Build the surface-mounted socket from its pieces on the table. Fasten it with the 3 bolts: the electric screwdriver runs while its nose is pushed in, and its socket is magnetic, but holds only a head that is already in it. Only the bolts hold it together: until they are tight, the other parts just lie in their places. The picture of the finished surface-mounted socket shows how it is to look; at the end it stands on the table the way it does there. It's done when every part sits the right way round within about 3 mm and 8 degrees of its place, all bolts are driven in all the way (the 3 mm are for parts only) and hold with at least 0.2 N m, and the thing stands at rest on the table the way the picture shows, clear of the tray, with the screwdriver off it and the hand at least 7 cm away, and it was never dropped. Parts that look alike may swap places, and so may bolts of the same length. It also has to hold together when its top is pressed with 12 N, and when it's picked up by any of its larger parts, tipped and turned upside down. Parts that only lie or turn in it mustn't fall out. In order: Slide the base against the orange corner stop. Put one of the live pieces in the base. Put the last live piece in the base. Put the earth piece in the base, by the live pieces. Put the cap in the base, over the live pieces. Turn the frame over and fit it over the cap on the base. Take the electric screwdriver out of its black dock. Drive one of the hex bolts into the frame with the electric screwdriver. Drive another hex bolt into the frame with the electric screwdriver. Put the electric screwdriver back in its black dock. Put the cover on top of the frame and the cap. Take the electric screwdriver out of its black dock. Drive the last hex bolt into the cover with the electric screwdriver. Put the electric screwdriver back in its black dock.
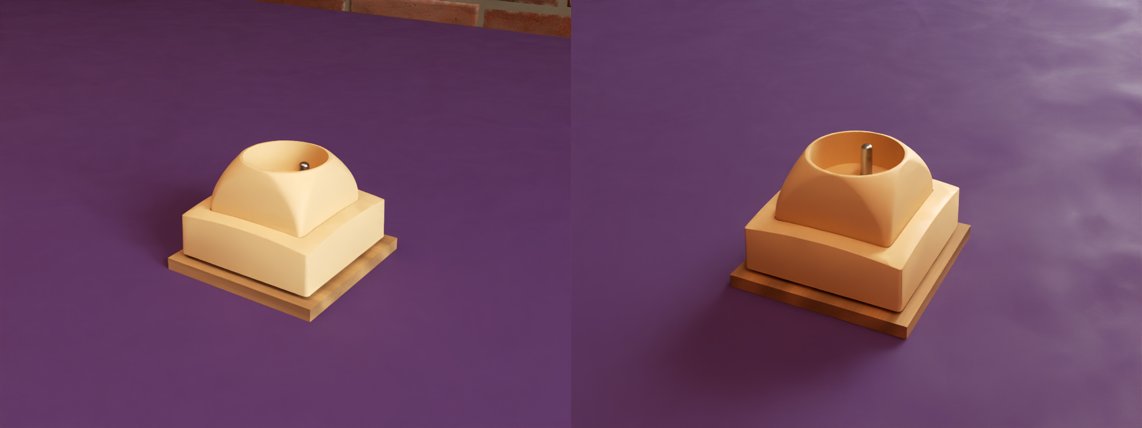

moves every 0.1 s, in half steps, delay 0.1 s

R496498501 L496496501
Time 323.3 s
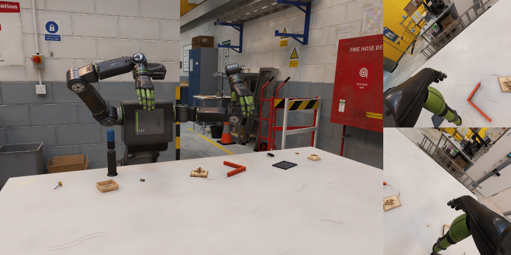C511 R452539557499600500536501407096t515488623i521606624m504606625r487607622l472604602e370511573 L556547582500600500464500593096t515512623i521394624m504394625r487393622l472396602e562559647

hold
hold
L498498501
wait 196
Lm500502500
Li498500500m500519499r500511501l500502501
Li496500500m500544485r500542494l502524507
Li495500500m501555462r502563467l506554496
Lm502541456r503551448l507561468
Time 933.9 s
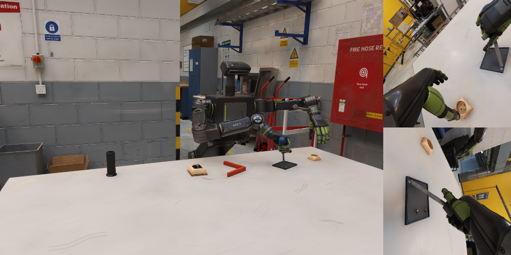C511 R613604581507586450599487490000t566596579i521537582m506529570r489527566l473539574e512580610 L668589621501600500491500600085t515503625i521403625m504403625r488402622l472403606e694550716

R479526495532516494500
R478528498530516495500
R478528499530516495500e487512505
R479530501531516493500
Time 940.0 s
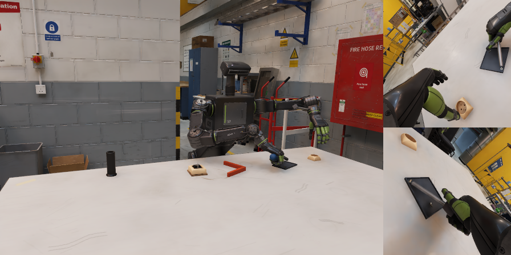C511 R606615582506599485593489464000t566596579i521537582m506529570r489527566l473539574e508585612 L668589621501600500491500600085t515503625i521403625m504403625r488402622l472403606e694550716

R507408512484496508500
R507398514482496509500e523438481
R507400514482496509500
R508410516480494510500
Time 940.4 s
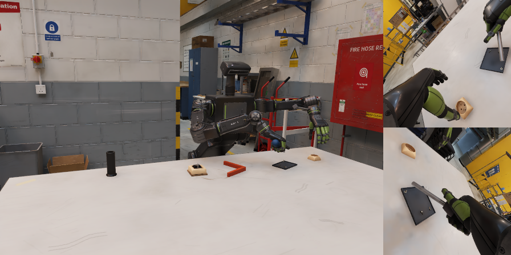C511 R608597584501596473594490468000t566596579i521537582m506529570r489527566l473539574e512573609 L668588621501600500491500600085t515503625i521403625m504403625r488402622l472403606e694550716

R511430517476494511500
R513454517473494512500
R514476520471492513500
R515492522469492514500
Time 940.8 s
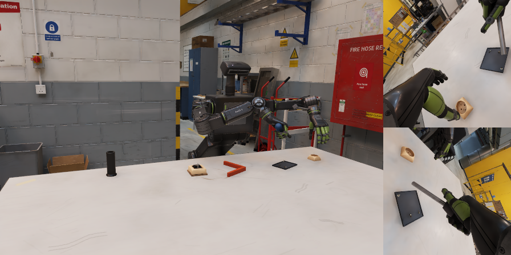C511 R610584587495589456596493474000t566596579i521537582m506529570r489527566l473539574e518566608 L668589621501600500491500600085t515503625i521403625m504403625r488402622l472403606e694550716

R514498520467492514500
R515500522467492514500
R515500522469492514500
R515502522469492514500
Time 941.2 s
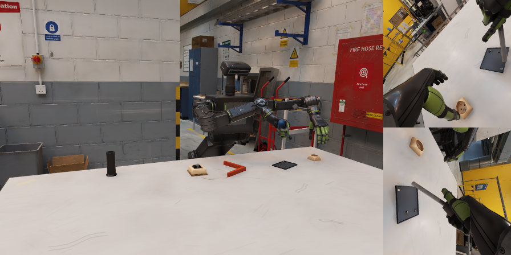C511 R614583591489575435598498481000t566596579i521537582m506529570r489527566l473539574e524563608 L668589621501600500491500600085t515503625i521403625m504403625r488402622l472403606e694550716

R513500523467492514500
R513500523467492514500
R515500522469492514500
R514502520470492516500
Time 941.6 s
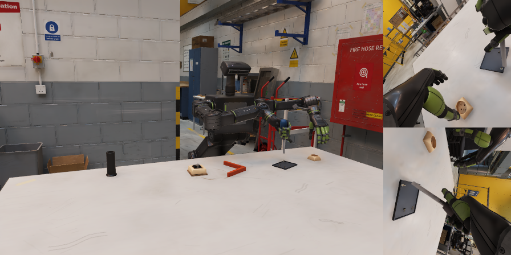C511 R617583594487555418599505487000t566596579i521537582m506529570r489527566l473539574e530561609 L668589621501600500491500600085t515503625i521403625m504403625r488402622l472403606e694550716

R513502519470492516500e530482506
R511502517471492513500 Le500502500
R509500518474494512500
R507496512481496507500
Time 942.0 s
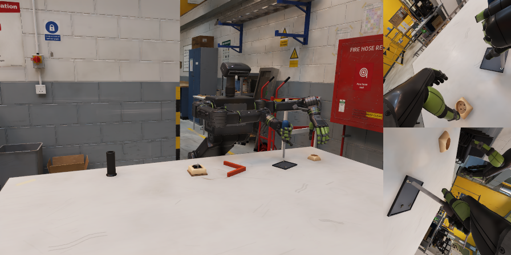C511 R620583598487533407599513491000t566596579i521537582m506529570r489527566l473539574e536557611 L668588621501600500491500600085t515503625i521403625m504403625r488402622l472403606e694550716

R503504507489496506500
hold
hold
hold
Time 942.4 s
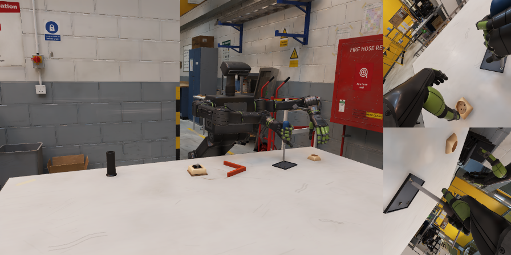C511 R621584599488526404598516492000t566596579i521537582m506529570r489527566l473539574e538557611 L668589621501600500491500600085t515503625i521403625m504403625r488402622l472403606e694550716

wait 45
R499498503
R501500504
R503504503502500499500
R501506502
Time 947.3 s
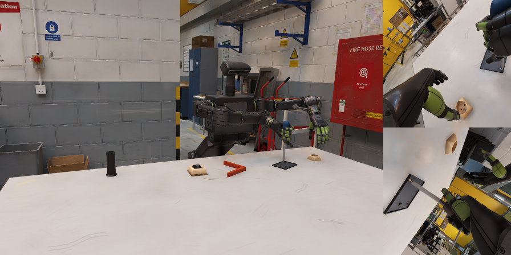C511 R622584599488526404598516492000t566596579i521537582m506529570r489527566l473539574e538558611 L668589621501600500491500600085t515503625i521403625m504403625r488402622l472403606e694550716

R498504501
R498502501
R498504501
R498506501
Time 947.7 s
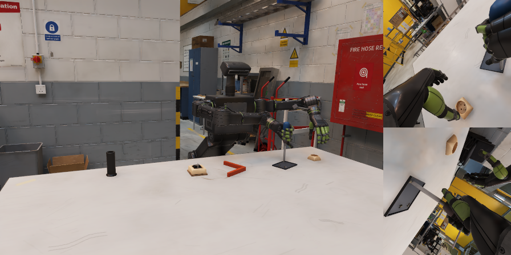C511 R622585599488527404598516492000t566596579i521537582m506529570r489527566l473539574e538558611 L668588621501600500491500600085t515503625i521403625m504403625r488402622l472403606e694550716

R498506501
hold
Ri500499495
R496504501
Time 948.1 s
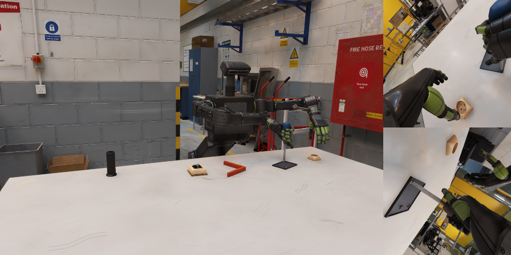C511 R622586599488527404598516492000t566596579i521537582m506529570r489527566l473539574e538559611 L668588621501600500491500600085t515503625i521403625m504403625r488402622l472403606e694550716

hold
hold
R497504499
R499502498
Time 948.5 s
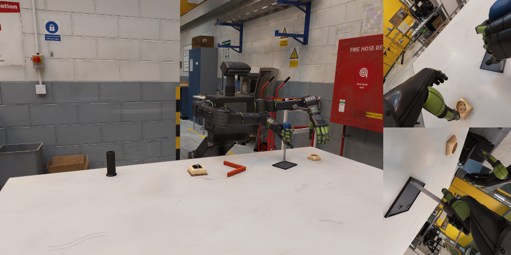C511 R622586599488527404599515492000t566596579i521537582m506529570r489527566l473539574e538559611 L668589621501600500491500600085t515503625i521403625m504403625r488402622l472403606e694550716

R502502493
R504502488
R504502488
R502504489m500501494
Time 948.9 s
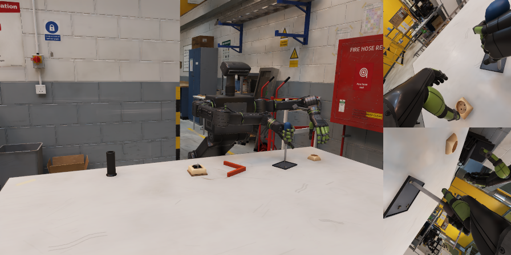C511 R624586597488527405598516492000t566596579i521537582m506529570r489527566l473539574e539559611 L668588621501600500491500600085t515503625i521403625m504403625r488402622l472403606e694550716

R500502494
R497498497
R497494499
R496492501
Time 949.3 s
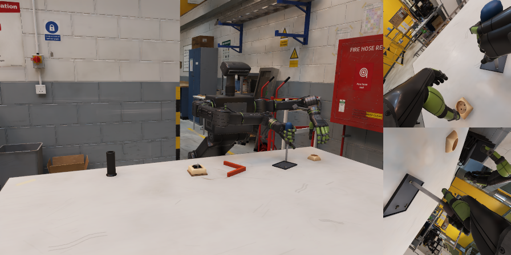C511 R624585596488528405598516492000t567596579i521537582m505529570r489527566l473539574e538558611 L668589621501600500491500600085t515503625i521403625m504403625r488402622l472403606e694550716

R496490501
R498486501
R498486501
hold
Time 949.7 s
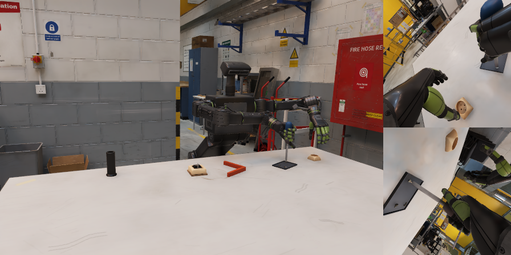C511 R624584596488527404598516492000t567596579i521537582m505529570r489527566l473539574e538558611 L668589621501600500491500600085t515503625i521403625m504403625r488402622l472403606e694550716

hold
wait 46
R499498503
R504500505
R507506508
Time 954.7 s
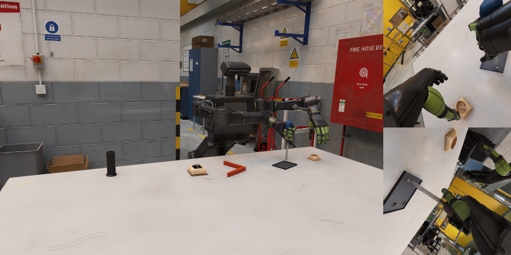C511 R624584596488526404598516492000t567596579i521537582m505529570r489527566l473539574e539558612 L668589621501600500491500600085t515503625i521403625m504403625r488402622l472403606e694550716

R508510510
R507508508
R503506503503500501500
R498500501
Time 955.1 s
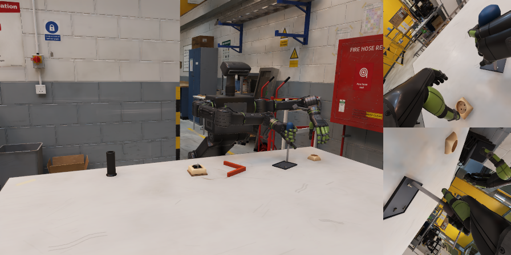C511 R626586597488526404598516492000t567596579i521537582m505529570r489527566l473539574e541559612 L668589621501600500491500600085t515503625i521403625m504403625r488402622l472403606e694550716

R494498500
R489498500
R487500500
R487500500
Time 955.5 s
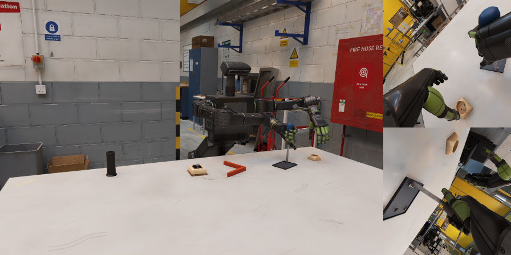C511 R625586597488527405598517492000t567596579i521537582m505529570r489527566l473539574e540559612 L668589621501600500491500600085t515503625i521403625m504403625r488402622l472403606e694550716

R487496499
R488496496
R490496495
R490496495
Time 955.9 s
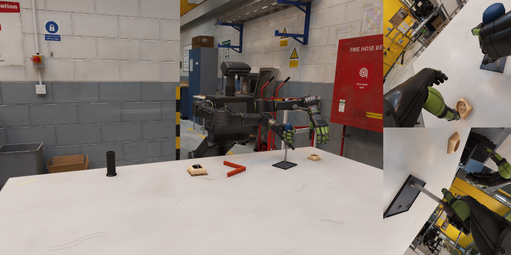C511 R623587596488527405598517492000t567596579i521537582m505529570r489527566l473539574e538559611 L668589621501600500491500600085t515503625i521403625m504403625r488402622l472403606e694550716

R490496495
R492496496
R494498496
R495498493
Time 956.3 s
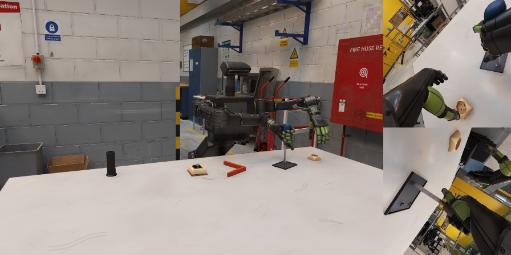C511 R622587595488527404598517492000t567596579i521537582m505529570r489527566l473539574e536559611 L668589621501600500491500600085t515503625i521403625m504403625r488402622l472403606e694550716

R495498491
R495496491
R495496493
R497496493
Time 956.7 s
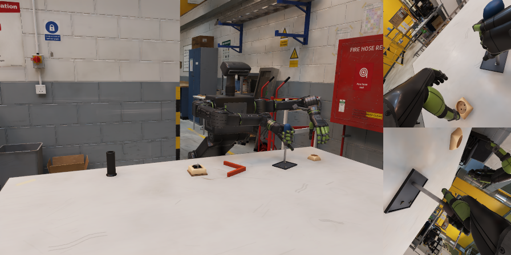C511 R621587593488527405598517492000t567596579i521537582m505529570r489527566l473539574e535559610 L668589621501600500491500600085t515503625i521403625m504403625r488402622l472403606e694550716

R497496493
R498496494
R499496496
R499498498
